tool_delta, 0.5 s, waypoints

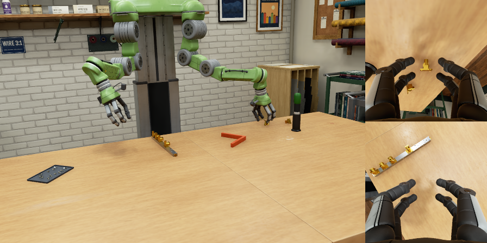R -276 322 1341, 42 91 -7, -16 0 -99, 41, tips 19 -29 146, 18 29 146, -18 28 147, -18 -29 147. L 434 440 1703, 19 97 15, -61 0 80, 47, tips 19 32 147, 18 -32 147, -18 -31 146, -18 31 146. Base. Camera 1242, -1 25 97, 100 5 0

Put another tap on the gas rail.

R500500500500500500501t500499500i500500500m500500500r500499500 L506501518500500500501t500499500i500500500m500499500r500501500 B500500500
